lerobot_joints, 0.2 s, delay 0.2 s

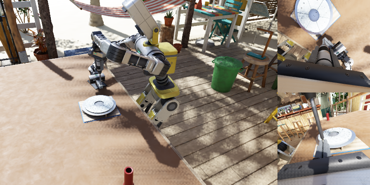R joints 52 49 -81 97 -21 48 -106, 379 -34 81, -14 98 -12, 99 14 0, 2. L joints 115 11 -96 94 -65 87 -60, 379 -23 233, 0 0 -100, 62 -79 0, 33. Torso joints 330. Base. Camera 498 1232 873, -25 -79 -55, -96 28 4
{"right_j1.pos": 52.4, "right_j2.pos": 49.1, "right_j3.pos": -81.4, "right_j4.pos": 96.7, "right_j5.pos": -21.3, "right_j6.pos": 48.3, "right_j7.pos": -106.2, "right_grip.pos": 1, "left_j1.pos": 115.2, "left_j2.pos": 10.8, "left_j3.pos": -96.3, "left_j4.pos": 94.4, "left_j5.pos": -65.2, "left_j6.pos": 87.0, "left_j7.pos": -60.3, "left_grip.pos": 30, "t1.pos": 330.4, "forward.pos": 0.0, "left.pos": 0.0, "turn_left.pos": 0.0}

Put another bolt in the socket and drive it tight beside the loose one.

{"right_j1.pos": 52.4, "right_j2.pos": 49.1, "right_j3.pos": -81.4, "right_j4.pos": 96.7, "right_j5.pos": -21.3, "right_j6.pos": 48.2, "right_j7.pos": -106.2, "right_grip.pos": 0, "left_j1.pos": 114.7, "left_j2.pos": 10.8, "left_j3.pos": -96.7, "left_j4.pos": 94.8, "left_j5.pos": -65.8, "left_j6.pos": 86.4, "left_j7.pos": -60.0, "left_grip.pos": 21, "t1.pos": 330.5, "forward.pos": -0.1, "left.pos": 0.0, "turn_left.pos": 0.0}
